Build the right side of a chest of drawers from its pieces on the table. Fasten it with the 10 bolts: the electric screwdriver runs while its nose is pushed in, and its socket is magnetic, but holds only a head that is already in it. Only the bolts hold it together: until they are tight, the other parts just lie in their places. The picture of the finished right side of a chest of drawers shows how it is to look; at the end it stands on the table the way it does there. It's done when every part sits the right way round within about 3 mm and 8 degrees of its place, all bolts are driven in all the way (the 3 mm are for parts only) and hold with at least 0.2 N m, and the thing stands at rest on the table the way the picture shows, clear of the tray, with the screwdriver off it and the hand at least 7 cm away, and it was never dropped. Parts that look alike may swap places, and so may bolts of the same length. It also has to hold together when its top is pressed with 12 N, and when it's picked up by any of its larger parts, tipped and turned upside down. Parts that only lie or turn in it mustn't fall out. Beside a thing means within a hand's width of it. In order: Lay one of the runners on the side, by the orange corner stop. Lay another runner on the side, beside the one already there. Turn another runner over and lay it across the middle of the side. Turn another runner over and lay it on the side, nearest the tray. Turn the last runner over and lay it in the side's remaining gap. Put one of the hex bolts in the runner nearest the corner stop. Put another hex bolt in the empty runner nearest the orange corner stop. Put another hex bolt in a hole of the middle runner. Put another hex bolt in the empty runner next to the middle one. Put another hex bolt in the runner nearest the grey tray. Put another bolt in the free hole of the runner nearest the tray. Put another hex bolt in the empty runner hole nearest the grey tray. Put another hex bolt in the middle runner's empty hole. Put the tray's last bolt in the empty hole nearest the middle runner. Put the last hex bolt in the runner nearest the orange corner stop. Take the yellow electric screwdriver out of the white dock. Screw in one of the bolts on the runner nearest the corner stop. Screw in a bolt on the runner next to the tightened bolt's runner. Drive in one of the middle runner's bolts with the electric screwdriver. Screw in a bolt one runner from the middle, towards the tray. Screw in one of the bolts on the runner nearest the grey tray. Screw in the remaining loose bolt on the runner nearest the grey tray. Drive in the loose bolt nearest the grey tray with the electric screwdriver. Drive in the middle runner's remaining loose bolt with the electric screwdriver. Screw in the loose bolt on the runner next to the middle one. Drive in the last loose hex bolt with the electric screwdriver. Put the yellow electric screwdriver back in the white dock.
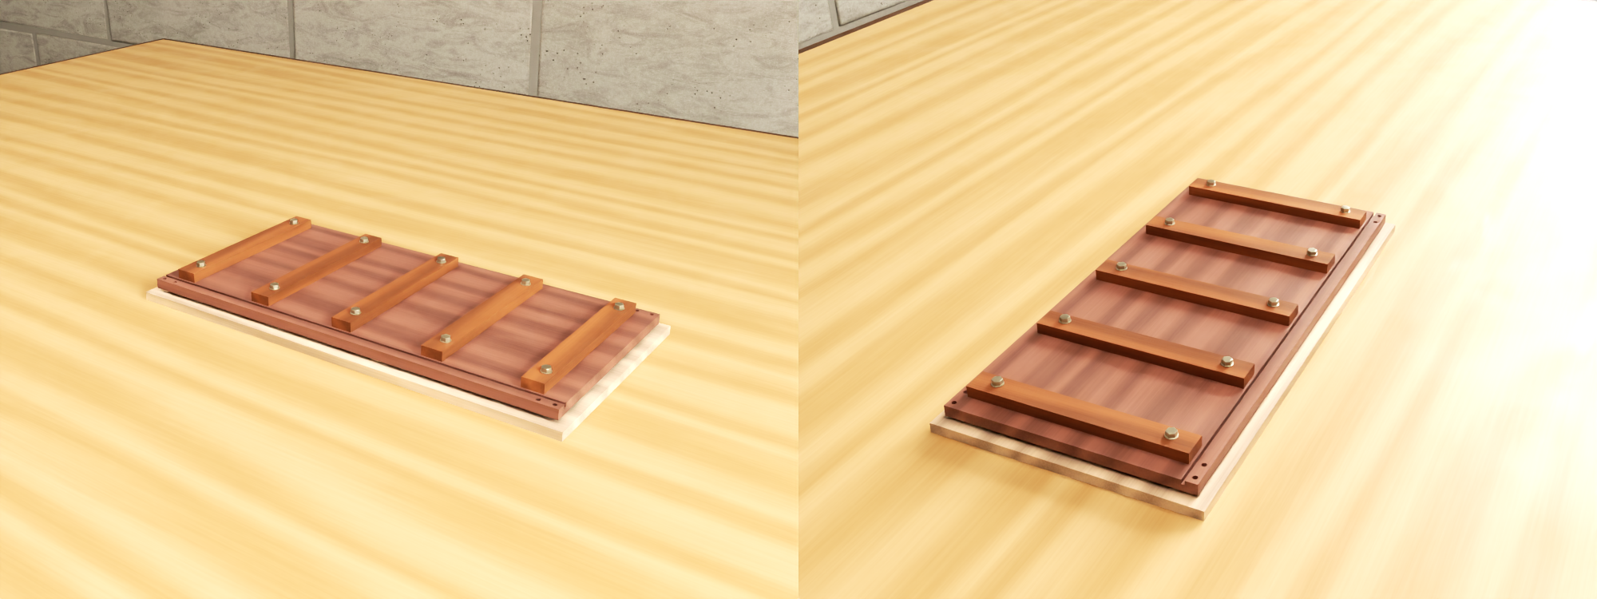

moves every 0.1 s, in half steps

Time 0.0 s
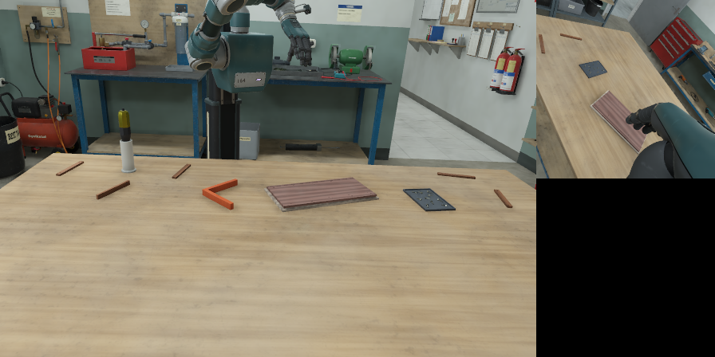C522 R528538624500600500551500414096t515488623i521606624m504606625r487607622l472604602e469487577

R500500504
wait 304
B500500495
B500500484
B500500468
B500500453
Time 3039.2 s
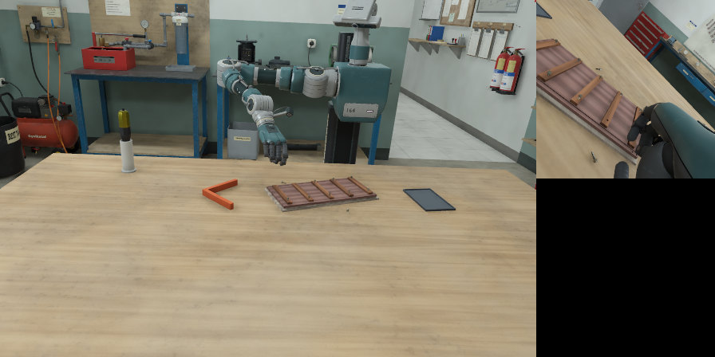C522 R512614559507598480537479409013t517528607i517569608m506544574r490540566l479539559e464557663

Ri501488500
Ri501495500
Rt500504500i501494500
Ri500499500
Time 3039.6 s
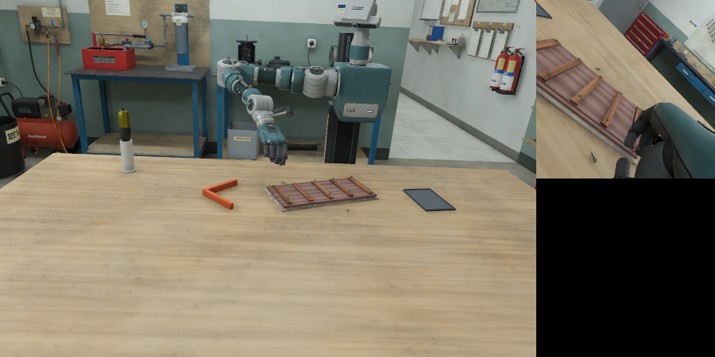C522 R512614559507598480537479409006t518531607i518561608m506544574r490540566l479539559e464557663

Rt500501498i501492497m500500499r500500498l500500499
Rt501509494i503485492m500500497r500500497l500500498
Rt502517489i504480487r500500497l500500497
Ri503486491m500500497r500500497
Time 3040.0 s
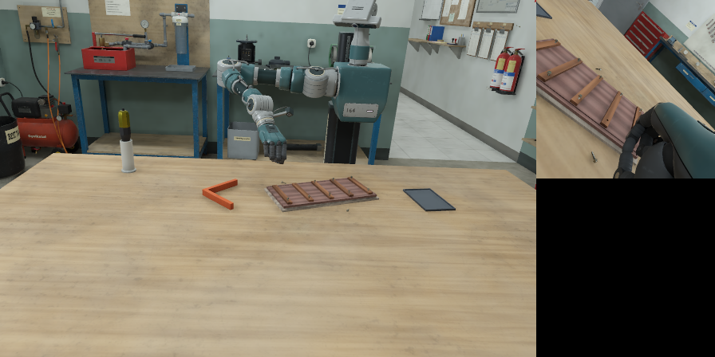C522 R512614559507598480537479409000t518539603i520550604m506543571r490540564l479539557e464557663

Rt499498502i498508504m500500502r500500502l500500502
Rr500500502l500500502
Rt499497503
Rm500500501r500500501l500500501
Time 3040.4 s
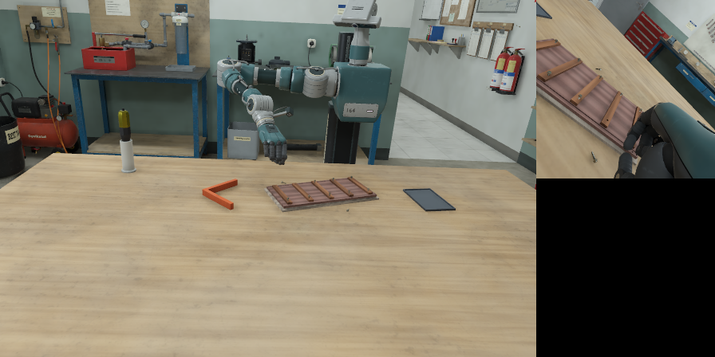C522 R512614559507598480537479409000t517536606i518557607m506543574r490540565l478539559e464557663

Ri500501501m500500501
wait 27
R502498502500502500500
R504492502502510498500
R504484502506520498500
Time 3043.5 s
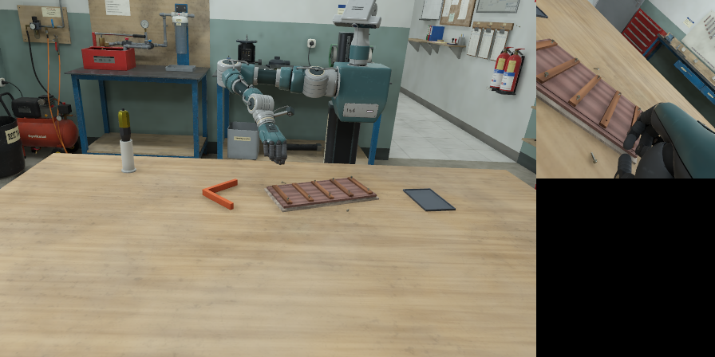C522 R512614559508598481535479408000t517536606i519558608m506543574r490540566l478539559e464557663

R506490502510534495500
R508502501512548493500
R508518501513554489500
R508526499511556487500
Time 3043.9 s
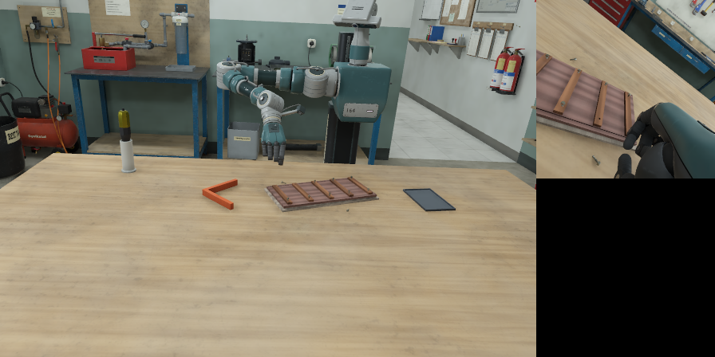C522 R513615560508599487501487401000t517536606i519558608m506543574r490540566l478539559e464558660

R506538500511556487500
R506546500509554487500
R506548502505542490500
R506544502504526494500
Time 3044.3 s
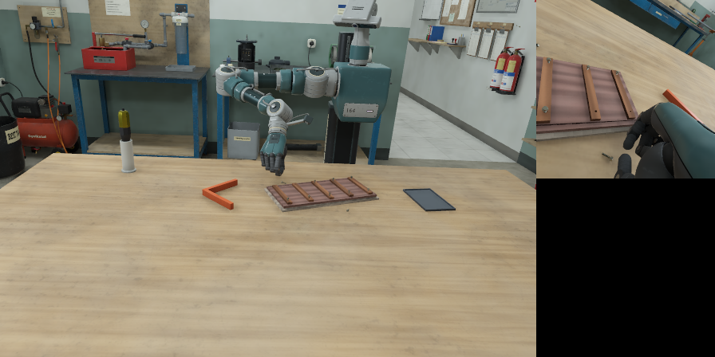C522 R514624559512599489468493406000t517536606i519558608m506543574r490540566l478539559e464563653

R504526502502512498500
hold
R502500502
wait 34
R504500500
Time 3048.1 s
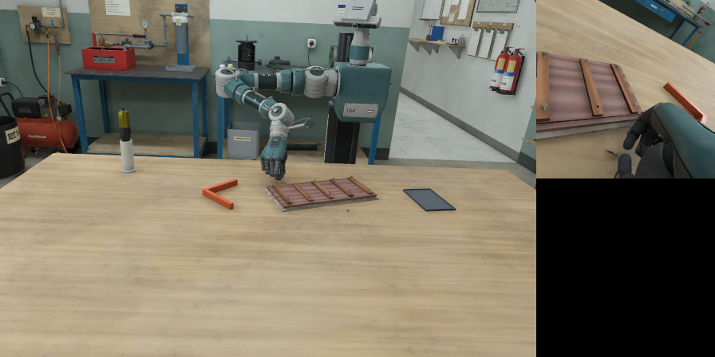C522 R514626559512599489465494407000t517536606i519558608m506543574r490540566l478539559e464564651

R506502500
R510504499
R510504497
R510504497e501496490
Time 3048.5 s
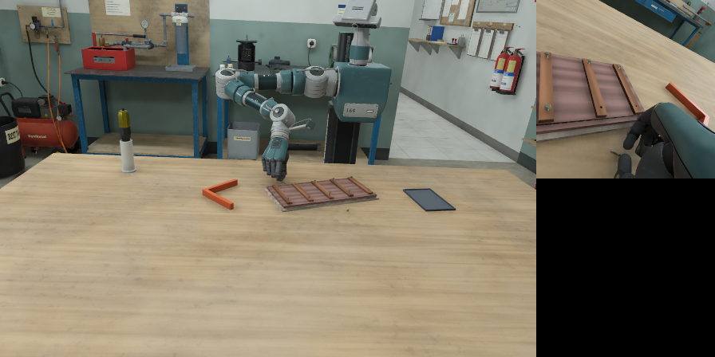C522 R515627559512599489465494407000t517536606i519558608m506543574r490540566l478539559e464565649

R508504497
R508506499
R506510502
R504508502
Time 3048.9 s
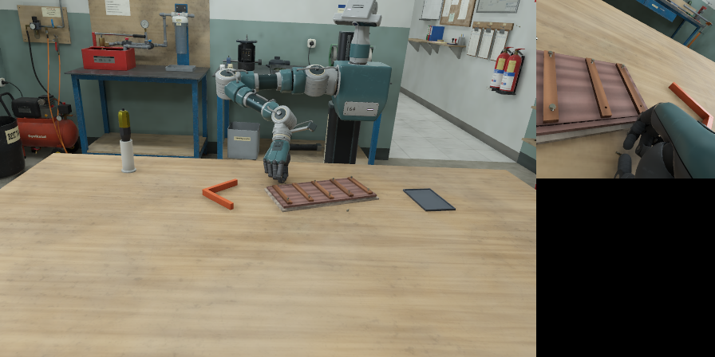C522 R516629558512599489465494407000t517536606i519558608m506543574r490540566l478539559e464565648

R502508502
R502508502
R502508502
R502506502
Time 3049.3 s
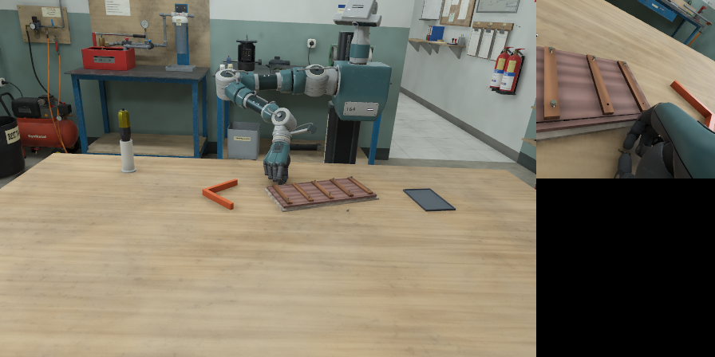C522 R517630558512599489465494407000t517536606i519558608m506543574r490540566l478539559e465565647

R502498502
hold
hold
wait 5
R500500502t500503500i500496500
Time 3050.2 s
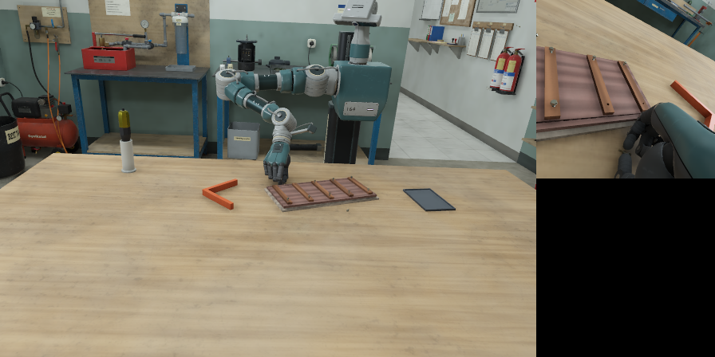C522 R517630558512599489465494407000t517536606i519558608m506543574r490540566l478539559e465565647

Rt500504500i500495500
Ri500495500
Rt500503500i500496499
Rt500499500i500499499
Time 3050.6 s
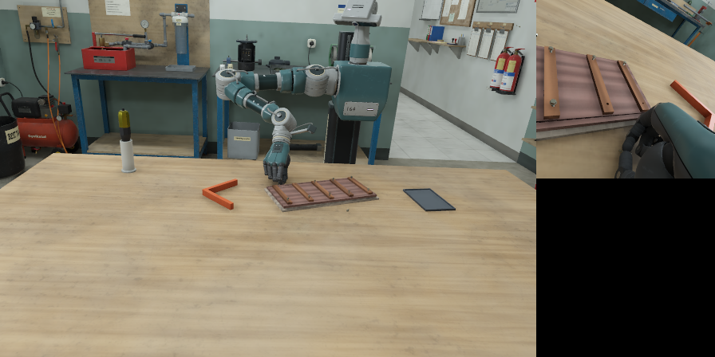C522 R516630559512599489465494407000t517540606i519554608m506543574r490540566l478539559e465565647

Rt501500499i501498498m500500498r500501499l501500499
Rm500500497r500500498l501500498
Rt500502499i500498499m500500497r500500497l501500497
Rm500500497r500500497
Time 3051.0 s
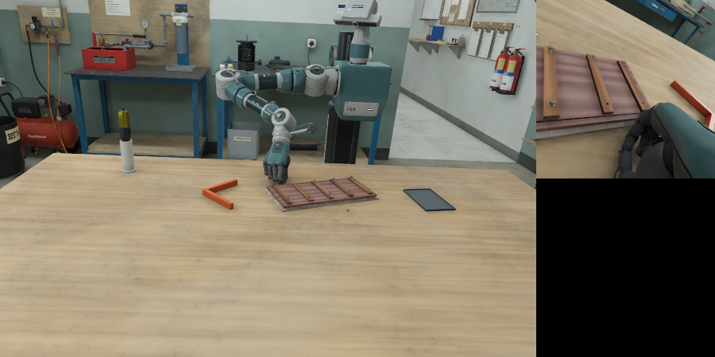C522 R516630558512599489465494407000t518539606i519553607m506543572r490540564l479539557e465565647

Rm500500497l500501498
Rr500501498
hold
Rm500500499
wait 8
Ri500499500
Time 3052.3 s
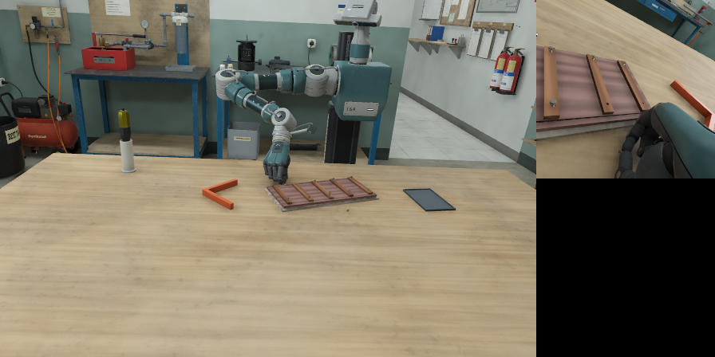C522 R516630558512599489465494407000t517539606i519553607m507544568r490541561l479540555e465565647

hold
hold
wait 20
Rt501502499
hold
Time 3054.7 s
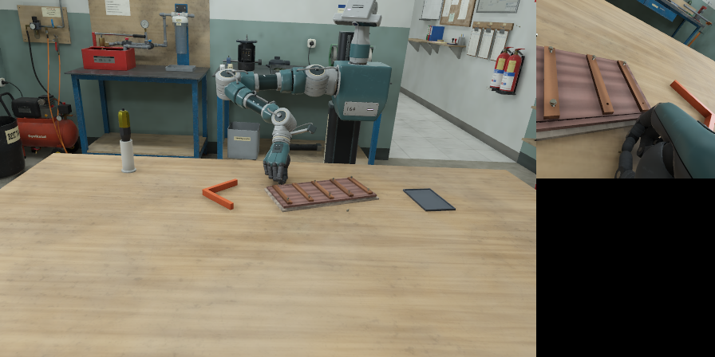C522 R516630558512599489465494407000t517539606i519553608m507544568r490541561l479540555e465565647

hold
Rt500502499
hold
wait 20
R502496502t500501499
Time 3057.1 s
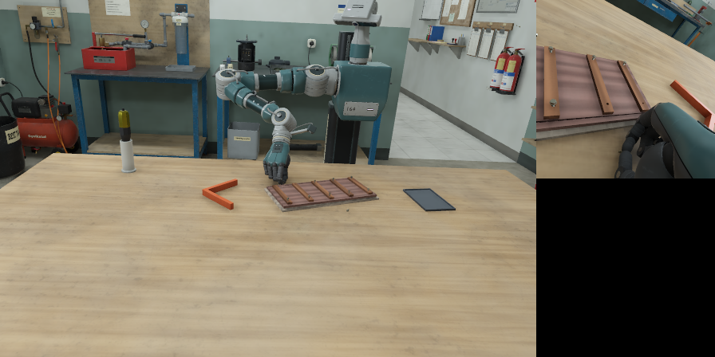C522 R516630559512599489465494407000t518540606i519553608m507544568r490541561l479540555e465565647

R502490502500498502500m500500501
R504472500502494504500r500500501
R508456495503486510500m500500502l500499501
R509446487505472522500
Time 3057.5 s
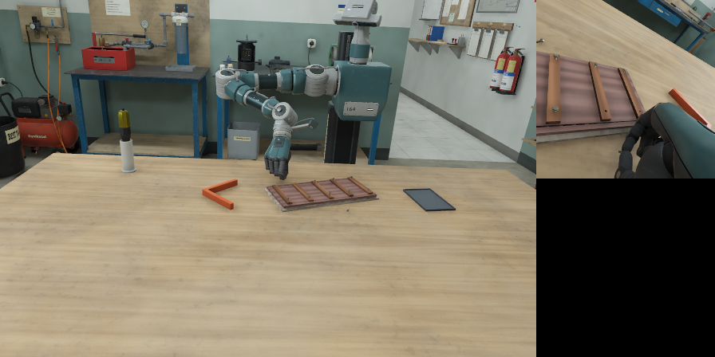C522 R517624558508599491471494404000t518539605i519553608m507543570r491541562l479540556e464564647

R513450483508462530500t500500501r499500501
R515456481508456536500m500500501l500500501
R517466483505454538500
R517472485501454538500r500500501
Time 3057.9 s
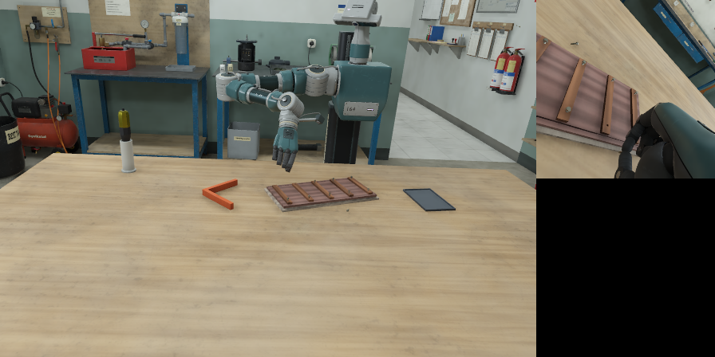C522 R519617554486599495503495400000t518539606i519553608m507543571r490541563l478540557e466566641

R515476487499454538500
R513480487494454536500
R515486487492454537500m500500501
R515488487488454537500
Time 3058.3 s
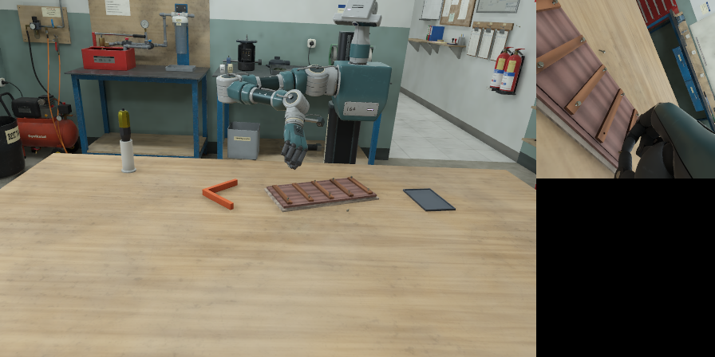C522 R520613551464592483535496406000t518539606i519553608m507543571r490541563l478540557e467567637

R515490489486454535500
R513494491484454533500
R511496491480456533500
R511500491478456532500
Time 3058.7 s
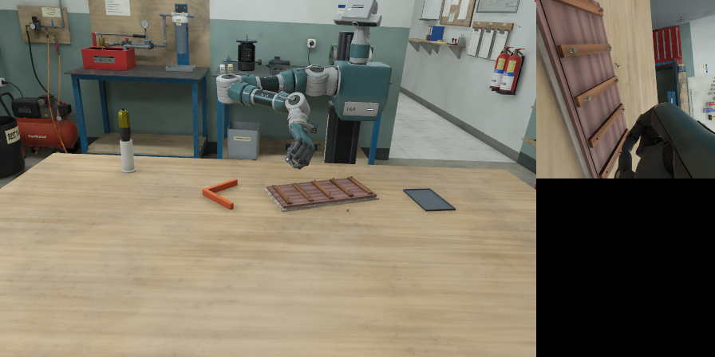C522 R522611547453578459563498423000t518539606i519553608m507543571r490541563l478540557e466567638

R509502491476454530500
R507506491474454526500
R505512492470454524500
R505520490469456520500
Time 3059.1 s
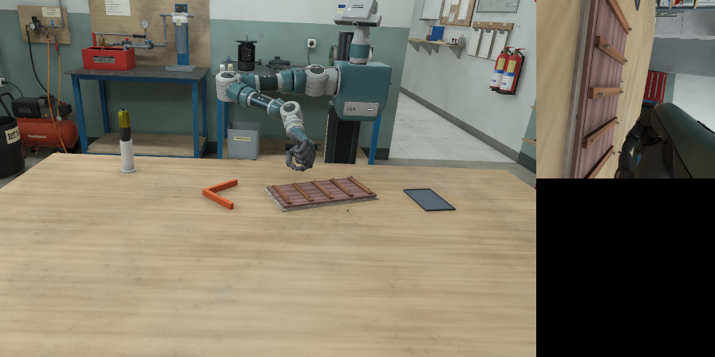C522 R524612544458559431585499447000t518539606i519553608m507543571r490541563l478540557e465566644

R505528492471460518500
R504534496479470511500
R504536500486482507500
R504522500494492502500
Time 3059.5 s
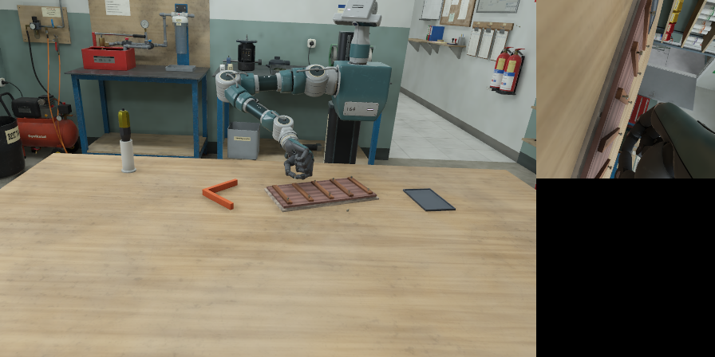C522 R525618543467546418593500463000t518539606i519553608m507543571r490541563l478540557e465567647

hold
R502498502
hold
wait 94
R502500500
